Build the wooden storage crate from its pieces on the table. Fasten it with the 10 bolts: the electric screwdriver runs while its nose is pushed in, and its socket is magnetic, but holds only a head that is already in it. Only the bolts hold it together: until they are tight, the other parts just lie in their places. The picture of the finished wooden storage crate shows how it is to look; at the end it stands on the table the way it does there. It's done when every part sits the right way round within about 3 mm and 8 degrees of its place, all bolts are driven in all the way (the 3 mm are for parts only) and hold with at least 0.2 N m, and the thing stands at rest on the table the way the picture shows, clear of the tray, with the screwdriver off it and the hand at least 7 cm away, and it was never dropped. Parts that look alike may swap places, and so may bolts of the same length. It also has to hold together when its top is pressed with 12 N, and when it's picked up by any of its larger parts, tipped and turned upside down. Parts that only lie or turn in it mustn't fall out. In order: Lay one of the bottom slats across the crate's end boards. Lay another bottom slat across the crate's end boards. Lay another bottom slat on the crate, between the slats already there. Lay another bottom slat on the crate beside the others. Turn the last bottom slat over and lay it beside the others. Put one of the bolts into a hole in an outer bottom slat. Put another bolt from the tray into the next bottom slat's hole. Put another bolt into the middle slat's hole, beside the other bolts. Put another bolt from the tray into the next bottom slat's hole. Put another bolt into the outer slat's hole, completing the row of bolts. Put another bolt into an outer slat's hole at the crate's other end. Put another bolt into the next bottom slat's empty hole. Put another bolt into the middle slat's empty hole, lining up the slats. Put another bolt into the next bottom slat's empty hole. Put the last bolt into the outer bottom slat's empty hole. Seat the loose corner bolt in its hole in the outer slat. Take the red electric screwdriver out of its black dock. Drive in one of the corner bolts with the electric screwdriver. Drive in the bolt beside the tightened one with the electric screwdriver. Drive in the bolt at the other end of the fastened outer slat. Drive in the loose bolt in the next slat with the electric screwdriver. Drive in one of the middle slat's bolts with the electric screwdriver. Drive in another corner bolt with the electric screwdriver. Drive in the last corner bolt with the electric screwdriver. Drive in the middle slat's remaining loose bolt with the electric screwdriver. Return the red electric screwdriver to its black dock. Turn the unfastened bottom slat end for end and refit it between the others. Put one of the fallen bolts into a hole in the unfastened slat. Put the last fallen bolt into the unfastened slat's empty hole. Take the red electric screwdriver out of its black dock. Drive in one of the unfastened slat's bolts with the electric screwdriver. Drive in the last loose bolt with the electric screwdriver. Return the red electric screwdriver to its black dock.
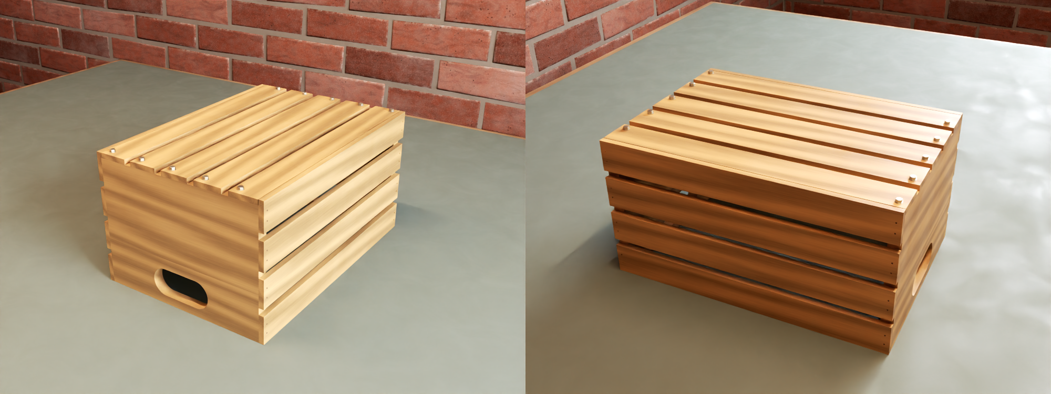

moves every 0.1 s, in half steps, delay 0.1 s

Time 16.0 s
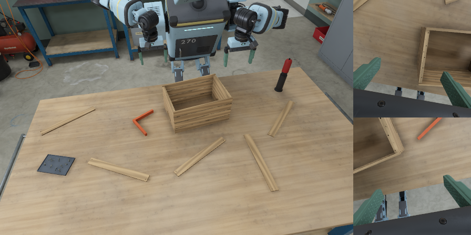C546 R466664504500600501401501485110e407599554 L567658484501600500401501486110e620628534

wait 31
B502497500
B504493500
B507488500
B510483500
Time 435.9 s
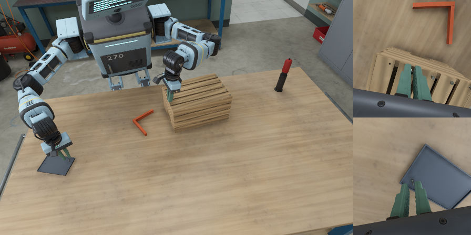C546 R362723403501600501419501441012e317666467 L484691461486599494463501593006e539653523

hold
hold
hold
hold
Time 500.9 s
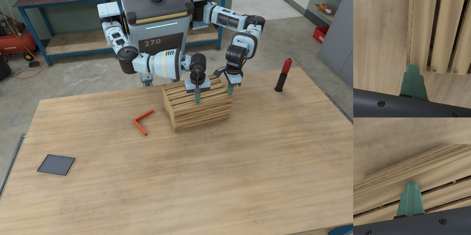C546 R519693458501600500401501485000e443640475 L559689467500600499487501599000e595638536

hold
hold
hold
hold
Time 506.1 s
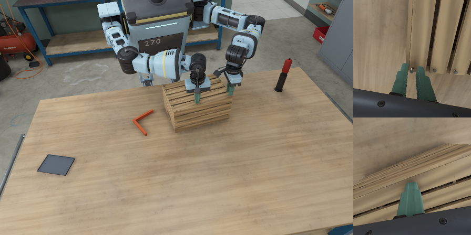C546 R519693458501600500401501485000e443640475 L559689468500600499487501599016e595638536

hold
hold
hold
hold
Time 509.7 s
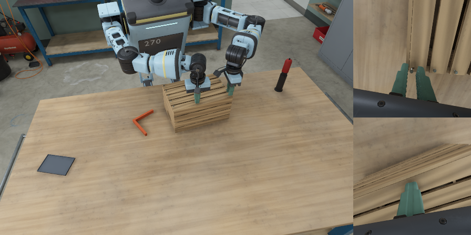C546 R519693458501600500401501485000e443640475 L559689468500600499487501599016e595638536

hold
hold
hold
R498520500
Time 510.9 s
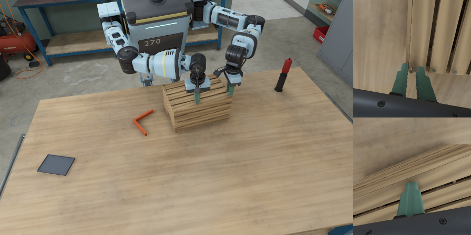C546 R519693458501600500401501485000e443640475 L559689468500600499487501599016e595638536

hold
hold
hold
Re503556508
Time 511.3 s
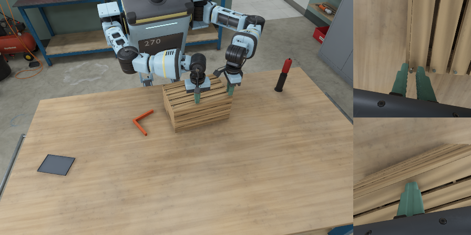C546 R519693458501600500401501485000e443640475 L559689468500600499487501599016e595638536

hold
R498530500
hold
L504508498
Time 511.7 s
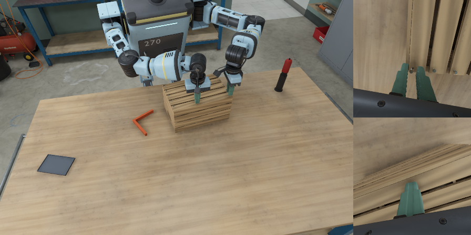C546 R519693458501600500401501485000e443646476 L559689468500600499487501599016e595638536

L508520499
L508522499
L504514500
L502508498
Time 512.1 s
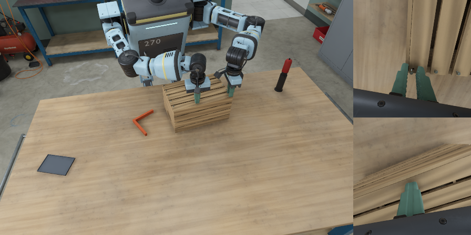C546 R519693458501600500401501485000e443646476 L559692468500600499487501599016e595640536

L500506498
L500506498
hold
hold
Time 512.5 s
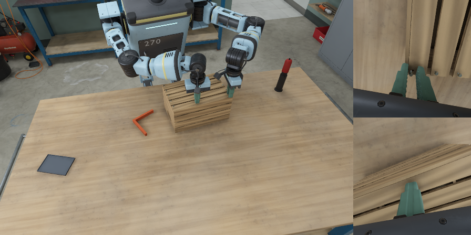C546 R519693458501600500401501485000e443646476 L559693468500600499487501599016e595640536

L502502498500500500484
hold
hold
hold
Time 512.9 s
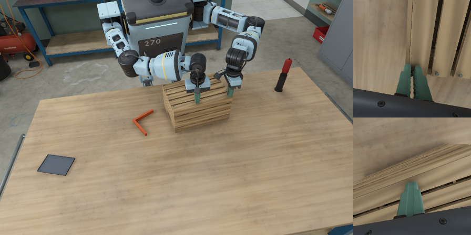C546 R519693458501600500401501485000e443646476 L559693468500600499487501599006e595640536

hold
hold
hold
hold
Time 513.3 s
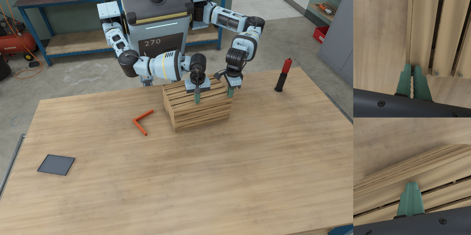C546 R519693458501600500401501485000e443646476 L559693468500600499487502599006e595640536

hold
hold
hold
hold
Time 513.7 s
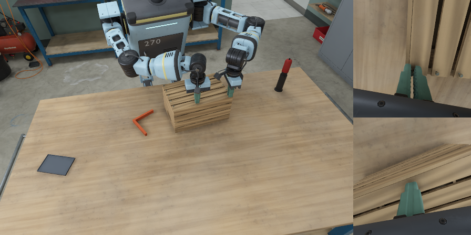C546 R519693458501600500401501485000e443646476 L559693468500600499487501599006e595640536

hold
hold
hold
hold
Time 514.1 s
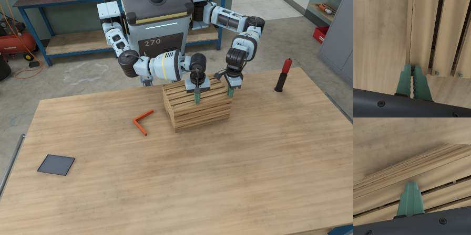C546 R519693458501600500401501485000e443646476 L559693468500600499487501599006e595640536

hold
hold
hold
hold
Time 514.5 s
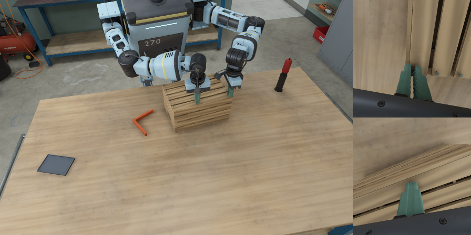C546 R519693458501600500401501485000e443646476 L559693468500600499487501599006e595640536

hold
hold
hold
hold
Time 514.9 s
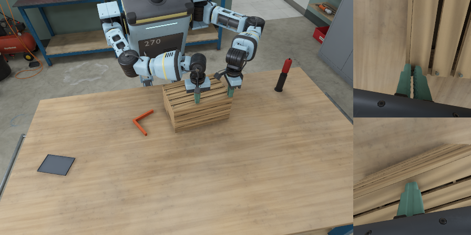C546 R519693458501600500401501485000e443646476 L559693468500600498487502599006e595640536

hold
hold
hold
hold
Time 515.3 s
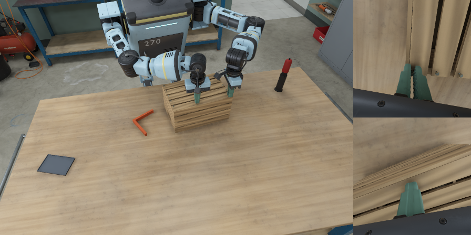C546 R519693458501600500401501485000e443646476 L559693468500600498487502599006e595640536

hold
hold
hold
hold
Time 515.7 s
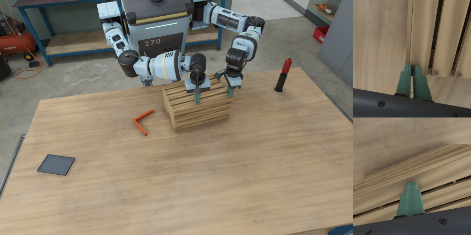C546 R519693458501600500401501485000e443646476 L559693468500600499487501599006e595640536

hold
hold
hold
hold
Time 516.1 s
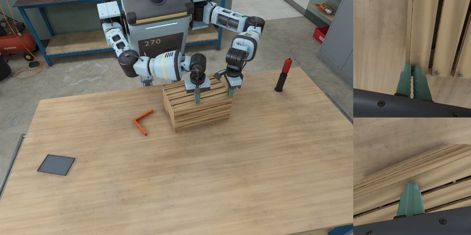C546 R519693458501600500401501485000e443646476 L559693468500600499487501599006e595640536

hold
hold
hold
hold
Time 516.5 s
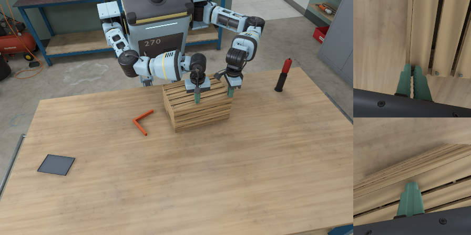C546 R519693458501600500401501485000e443646476 L559693468500600499487501599006e595640536

L502502498500498500500
L502502498500486500500
L502500498500474500500
L502500496500470500500
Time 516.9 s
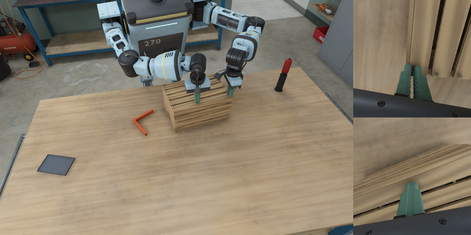C546 R519693458501600500401501485000e443646476 L560693468500600499482501598006e595640536

L502500498502468500500
L502500498500468500500
L500500498500474500500
L500500498502496500500
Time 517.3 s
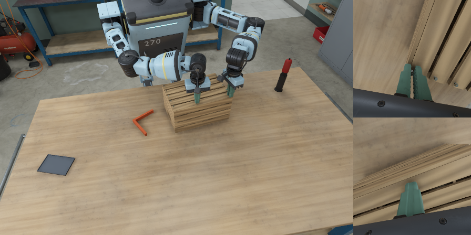C546 R519693458501600500401501485000e443646476 L560693468501600498459502591007e595641536

L500500498500520500500
L500500498500530500500e500492500
L500500500502532500500
L500500500502532500500
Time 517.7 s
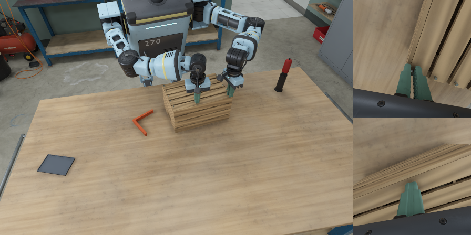C546 R519693458501600500401501485000e443645476 L560693468501600498467502594007e595640536

L500500498500532500500
L500500498500532500500
L502500500502532500500
L502500498502532500500
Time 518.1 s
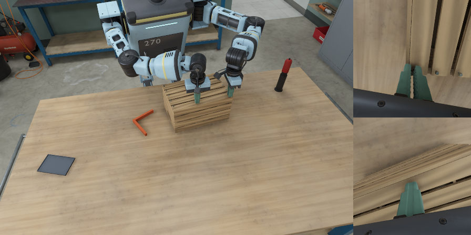C546 R519693458501600500401501485000e443645476 L559692468500600499491501600006e595640536

L502500498500532500500
L502500498500532500500
L502500498500526500500
L502500498500504500500
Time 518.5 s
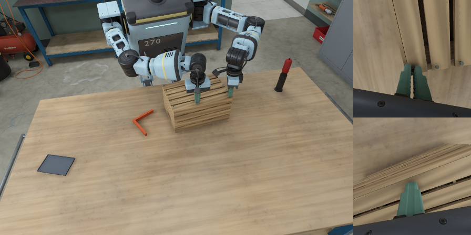C546 R519693458501600500401501485000e443645476 L559692468500600499515501599006e595640536

L502500498500480500500e502492500
L502500498500470500500
L502500498500468498500
L500500496500468500500
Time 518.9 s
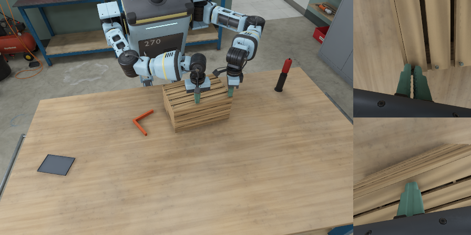C546 R519693458501600500401501485000e443646476 L559692468500600499507501600007e595639536

L500500496500470500500
L500500498500482500500
hold
L502500498502500500500
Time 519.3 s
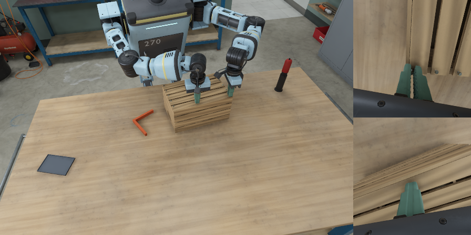C546 R519693458501600500401501485000e443646476 L559692468500600498487502599006e595640536

hold
hold
hold
hold
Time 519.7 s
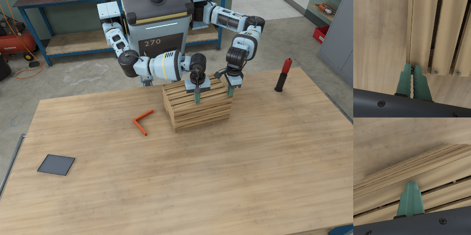C546 R519693458501600500401501485000e443646476 L559692468500600499487501599006e595640536

hold
hold
hold
hold
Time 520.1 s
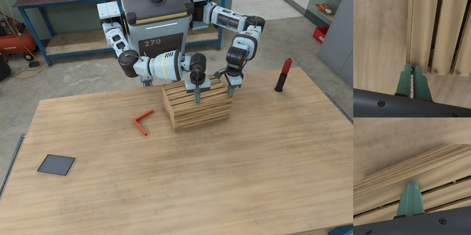C546 R519693458501600500401501485000e443646476 L560692468500600499487501599006e595640536

hold
hold
hold
hold
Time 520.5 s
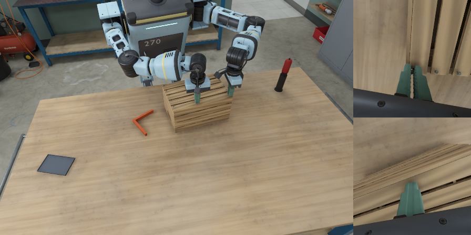C546 R519693458501600500401501485000e443646476 L560691468500600499487501599006e595640536

hold
hold
hold
hold
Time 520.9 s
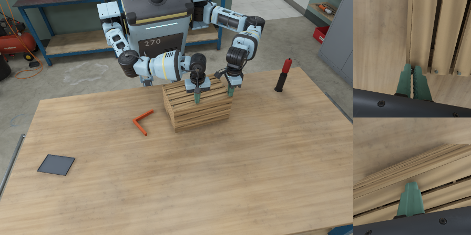C546 R519693458501600500401501485000e443646476 L559691468500600499487501599006e595640536

hold
hold
hold
hold
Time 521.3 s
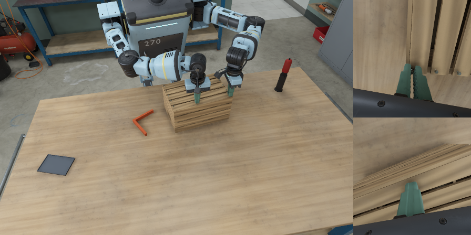C546 R519693458501600500401501485000e443646476 L559691468500600499487501599006e595640536

hold
hold
hold
hold
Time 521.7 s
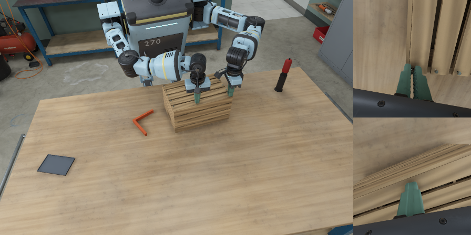C546 R519693458501600500401501485000e443646476 L559691468500600499487501599006e595640536

hold
hold
hold
hold
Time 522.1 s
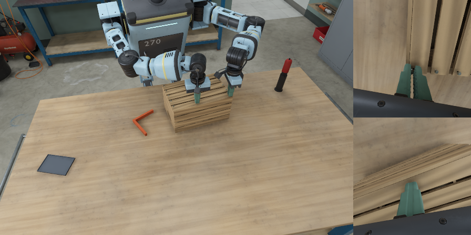C546 R519693458501600500401501485000e443646476 L559691468500600499487501599006e595640536

hold
hold
hold
L500502498500500500515
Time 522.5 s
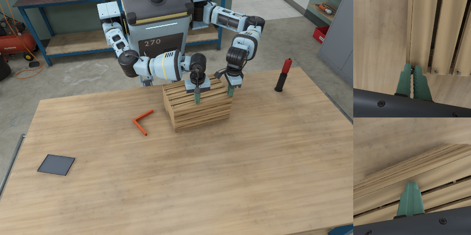C546 R519693458501600500401501485000e443646476 L559691468500600499487501599006e595640536

L502502498500500500506
hold
hold
L502504498
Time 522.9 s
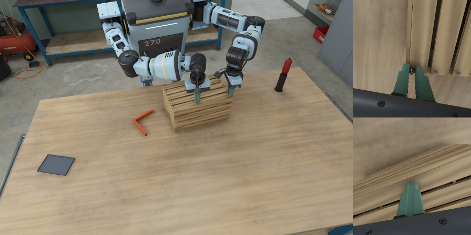C546 R519693458501600500401501485000e443646476 L559691468500600499487501599012e595640536

L500506498
L500508498
L502508496
L502506496
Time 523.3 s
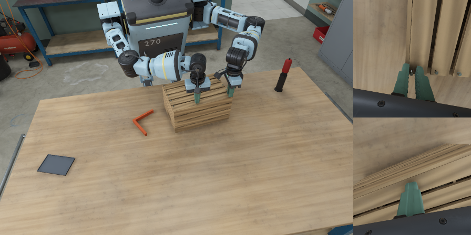C546 R519693458501600500401501485000e443646476 L559692468500600499487501599012e595640536

L502504498
hold
hold
L502502498500500500488
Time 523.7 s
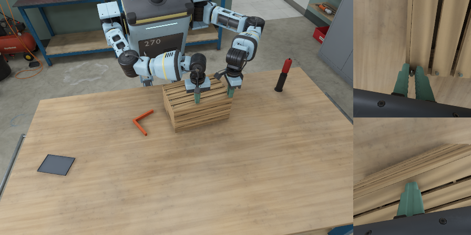C546 R519693458501600500401501485000e443646476 L559693468500600499487501599012e595640536

hold
hold
hold
hold
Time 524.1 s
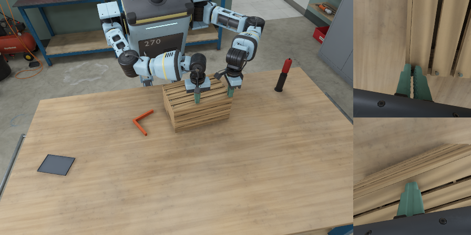C546 R519693458501600500401501485000e443646476 L560693468500600499487501599007e595640536

hold
hold
hold
hold
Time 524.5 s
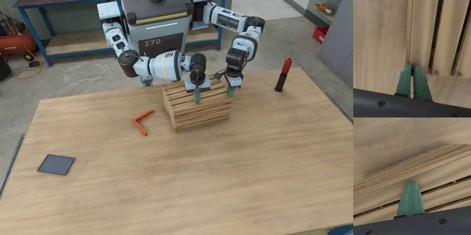C546 R519693458501600500401501485000e443646476 L560693468500600499487501599007e595640536

hold
L500502498
hold
hold
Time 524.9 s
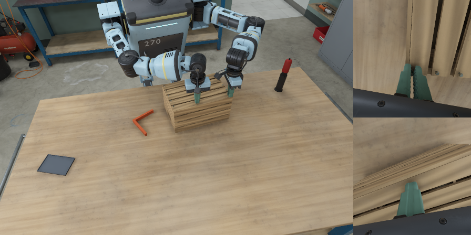C546 R519693458501600500401501485000e443646476 L560693468500600499487501599007e595640536

hold
hold
hold
hold
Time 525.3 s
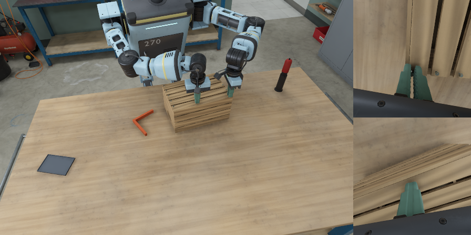C546 R519693458501600500401501485000e443646476 L559693468500600498487502599007e595640536

L502500498
L502498498
L500496498
hold
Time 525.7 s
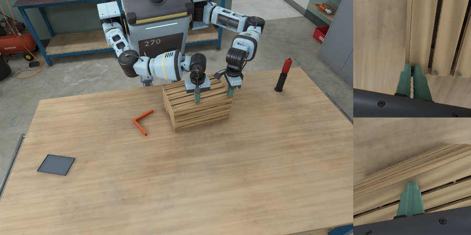C546 R519693458501600500401501485000e443646476 L560692468500600499487501599006e595640536

L502500498
L502500498
L502500498
L502500498
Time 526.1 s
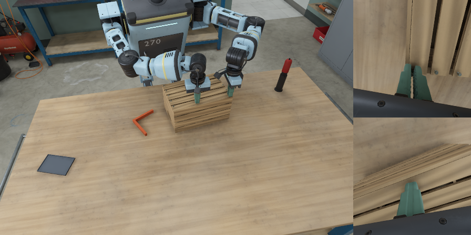C546 R519693458501600500401501485000e443646476 L559692468500600499487501599006e595640536

hold
hold
hold
hold
